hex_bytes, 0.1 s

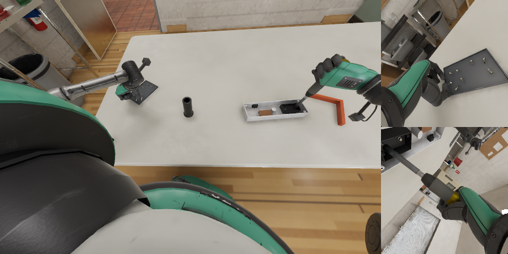R 438 309 405, 9 6 99, -99 8 9, 0, tips 35 62 103, 20 36 71, 6 35 70, -9 30 66, -21 29 64. L -315 479 437, -3 100 2, 92 3 -40, 2, tips 17 -35 106, 18 -59 108, 7 -43 74, -10 -40 66, -22 -39 60. Base. Head 26 54. Camera 500, -5 88 48, 100 6 0

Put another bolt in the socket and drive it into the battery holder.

8077FF7FF800800800FFF800800800800800800800800800800800800800800800800800800800800800FAF800800800800800800800800800800800800800800800800800800800800
